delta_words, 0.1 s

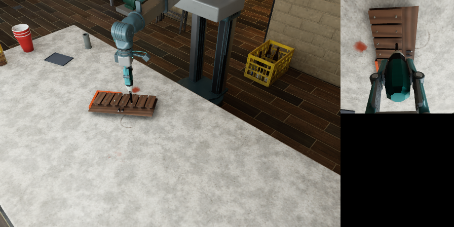R -190 754 1044, 0 100 -2, -13 -1 -99, 33. Base. Camera 936, 0 68 73, 100 0 0

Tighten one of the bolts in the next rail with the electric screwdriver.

R up 2 close 18
